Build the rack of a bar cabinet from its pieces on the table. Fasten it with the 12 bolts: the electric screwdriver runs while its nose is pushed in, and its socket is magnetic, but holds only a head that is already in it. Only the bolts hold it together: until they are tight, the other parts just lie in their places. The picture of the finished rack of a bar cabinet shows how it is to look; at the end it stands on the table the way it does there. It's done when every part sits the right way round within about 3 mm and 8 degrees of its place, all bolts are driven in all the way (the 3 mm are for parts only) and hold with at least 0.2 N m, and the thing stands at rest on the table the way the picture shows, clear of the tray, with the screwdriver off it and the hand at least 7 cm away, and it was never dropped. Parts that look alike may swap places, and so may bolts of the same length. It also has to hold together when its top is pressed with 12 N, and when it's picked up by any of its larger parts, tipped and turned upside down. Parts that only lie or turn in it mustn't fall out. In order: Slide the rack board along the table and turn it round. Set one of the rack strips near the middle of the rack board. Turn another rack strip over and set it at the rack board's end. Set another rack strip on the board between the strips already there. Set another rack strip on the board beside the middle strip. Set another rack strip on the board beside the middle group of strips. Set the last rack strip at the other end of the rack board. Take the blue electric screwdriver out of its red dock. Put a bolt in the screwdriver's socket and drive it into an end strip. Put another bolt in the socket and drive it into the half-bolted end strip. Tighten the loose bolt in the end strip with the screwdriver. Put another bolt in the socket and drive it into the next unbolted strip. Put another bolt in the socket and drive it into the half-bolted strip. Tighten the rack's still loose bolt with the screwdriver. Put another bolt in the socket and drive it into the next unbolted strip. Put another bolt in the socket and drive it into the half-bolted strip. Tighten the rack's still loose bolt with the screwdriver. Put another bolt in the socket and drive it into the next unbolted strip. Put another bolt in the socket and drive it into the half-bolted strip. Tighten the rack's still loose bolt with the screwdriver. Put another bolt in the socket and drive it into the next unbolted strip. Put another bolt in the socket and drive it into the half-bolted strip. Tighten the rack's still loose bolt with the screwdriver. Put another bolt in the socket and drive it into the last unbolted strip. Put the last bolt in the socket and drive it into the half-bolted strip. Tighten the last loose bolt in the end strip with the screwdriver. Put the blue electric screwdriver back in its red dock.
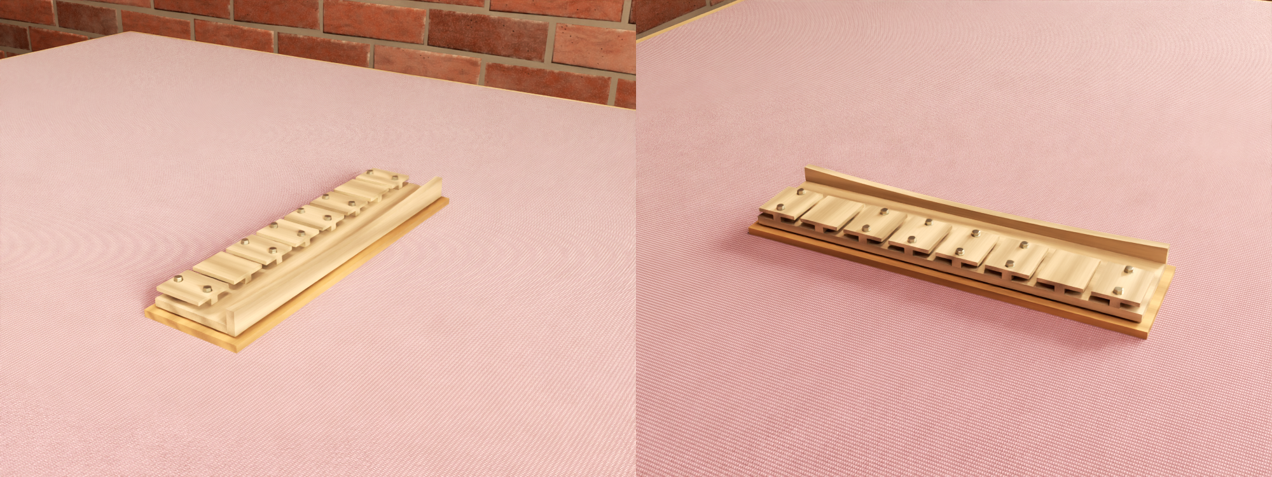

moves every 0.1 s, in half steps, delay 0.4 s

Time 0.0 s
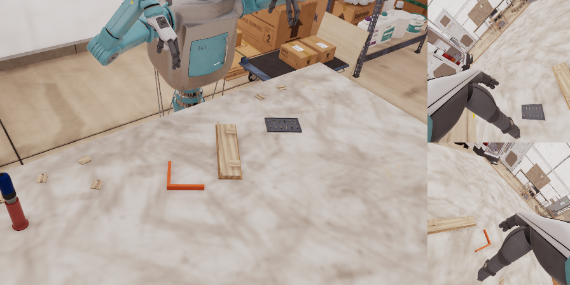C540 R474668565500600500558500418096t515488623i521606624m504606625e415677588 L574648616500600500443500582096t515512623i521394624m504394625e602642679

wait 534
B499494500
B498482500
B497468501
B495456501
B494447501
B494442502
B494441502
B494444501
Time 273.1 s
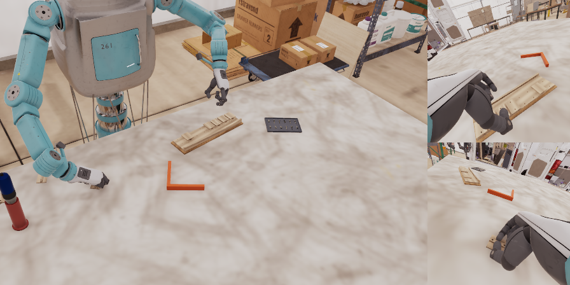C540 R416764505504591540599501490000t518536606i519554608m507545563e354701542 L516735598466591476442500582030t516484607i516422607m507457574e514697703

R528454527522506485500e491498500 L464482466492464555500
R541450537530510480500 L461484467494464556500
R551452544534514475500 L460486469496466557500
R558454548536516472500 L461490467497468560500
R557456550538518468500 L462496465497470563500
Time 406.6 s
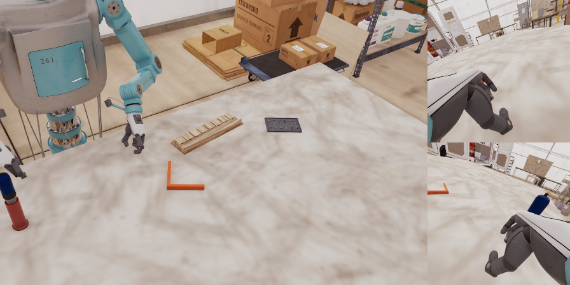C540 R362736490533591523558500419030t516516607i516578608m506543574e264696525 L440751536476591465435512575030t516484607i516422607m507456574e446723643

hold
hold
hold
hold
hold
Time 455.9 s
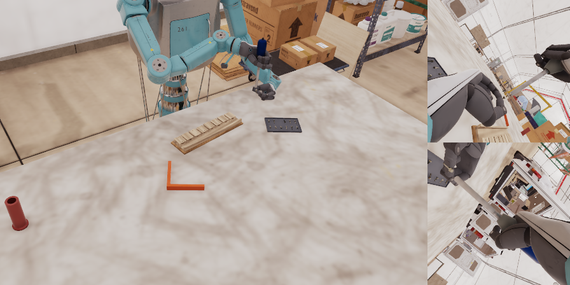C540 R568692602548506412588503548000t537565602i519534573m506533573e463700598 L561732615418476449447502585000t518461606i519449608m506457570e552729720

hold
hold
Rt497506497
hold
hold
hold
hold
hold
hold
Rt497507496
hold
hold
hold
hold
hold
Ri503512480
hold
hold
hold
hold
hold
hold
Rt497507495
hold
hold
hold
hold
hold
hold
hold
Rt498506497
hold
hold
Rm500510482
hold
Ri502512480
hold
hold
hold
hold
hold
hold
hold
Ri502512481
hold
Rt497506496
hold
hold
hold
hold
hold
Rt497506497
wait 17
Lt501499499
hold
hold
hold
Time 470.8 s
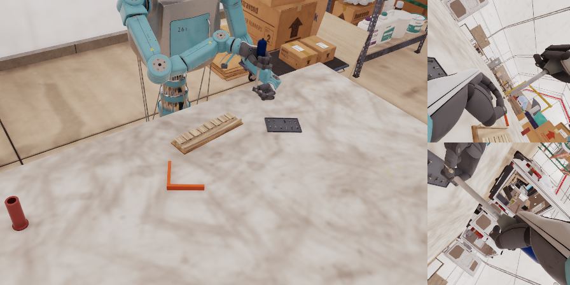C540 R568692602548506412588503548000t537565602i519534573m505533573e463700598 L561732615418476449447502585000t518461606i519449608m506457570e552729720

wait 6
Rt497506497
hold
Ri502512481
hold
hold
hold
hold
hold
Li500502499
hold
hold
hold
hold
hold
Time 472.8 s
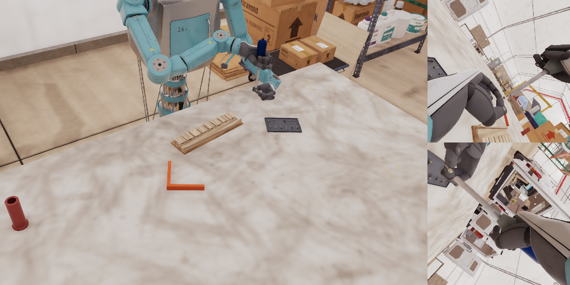C540 R568692602548506412588503548000t536565602i519534573m505533573e463700598 L561732615418476449447502585000t518461606i519449608m506457570e552729720

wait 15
Rm500509481
hold
hold
hold
hold
Lt500499500
hold
hold
Lt500498499
hold
hold
Rm501510482
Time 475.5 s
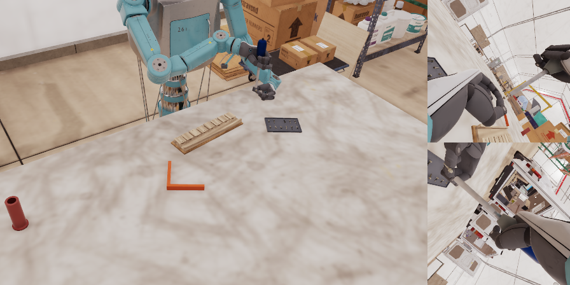C540 R568692602548506412588503548000t536565602i519534573m505533572e463700598 L561732615418476449447502585000t518461607i519449608m506457570e552729720

hold
hold
Rt498507496
hold
hold
hold
Ri503512481m500510482
hold
hold
Rt497506496
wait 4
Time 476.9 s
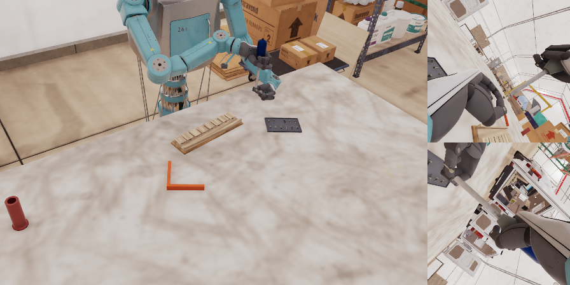C540 R568692602548506412588503548000t537566601i520534573m506533572e463700598 L561732615418476449447502585000t518461607i519449608m506457570e552729720

Ri502512481
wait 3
L498496499500492500500
L497490498500484500500
Rt497505497 L496486500500484500500
L496486500500488500500
L498490499
L500494500
L500496500
hold
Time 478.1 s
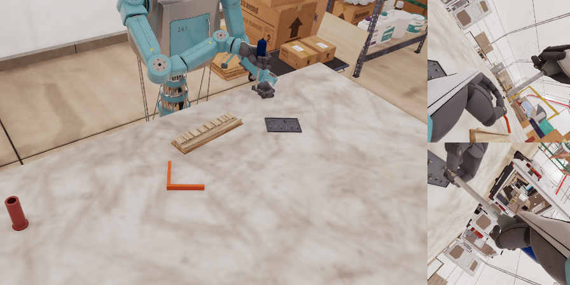C540 R568692602548506412588503548000t537566601i520534573m506533572e463700598 L560730615423476441439502579000t518461607i519449608m506457570e548730722

L500498500
L500498500
Rt497505498 L500498500
L500496500
hold
L500496500
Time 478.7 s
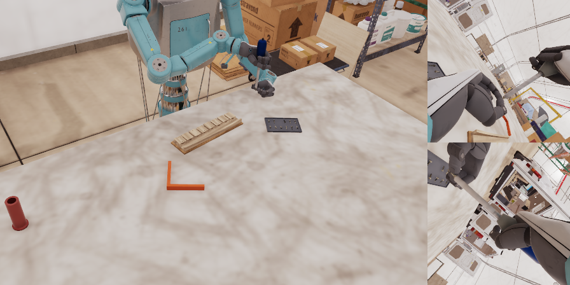C540 R568692602548506412588503548000t537565601i519534573m506533572e463700598 L560728615424476440438502578000t518461607i519449608m506457570e547730724

hold
hold
hold
L500500500
L500506500
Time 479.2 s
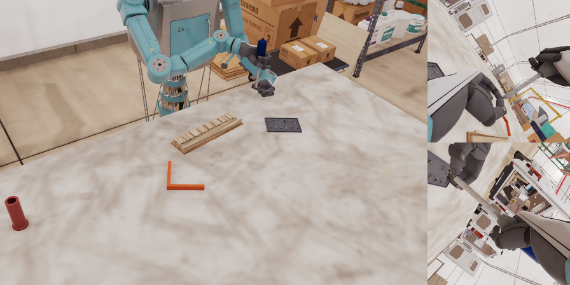C540 R568692602548506412588503548000t537565602i519534573m506533572e463700598 L560728615424476440438502578000t518461607i519449608m506457570e547730724

L499510502
Rt497506496 L499512502
L500512500
Rm500510483 L500510500
L500506500
L499504502
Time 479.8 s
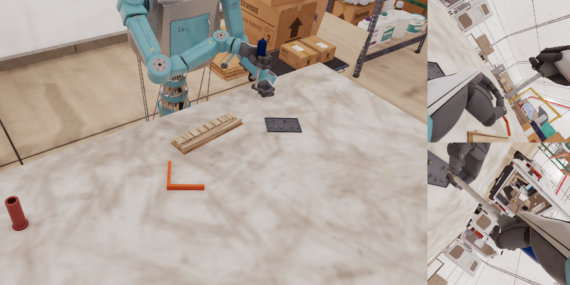C540 R568692602548506412588503548000t537565602i519534573m506533572e463700598 L560729615424476440438502578000t518461607i519449608m506457570e547730723

hold
L500502500
hold
hold
hold
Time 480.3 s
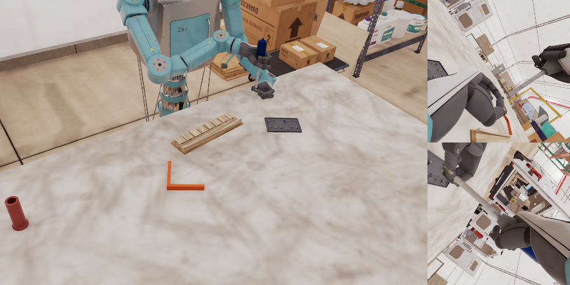C540 R568692602548506412588503548000t537565602i519534573m505533573e463700598 L560731615424476440438502578000t518461607i519449608m506457570e546730723

hold
hold
Rt497505497
hold
hold
hold
hold
hold
Ri502512482
Rm500510482
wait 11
Ri502512481
hold
hold
hold
hold
hold
hold
Rm501510482
hold
Ri503512481
Rt498505497
hold
hold
hold
Rm500510482
hold
hold
hold
Ri502512481
hold
hold
hold
hold
Li500501499
Rt497506497
hold
hold
hold
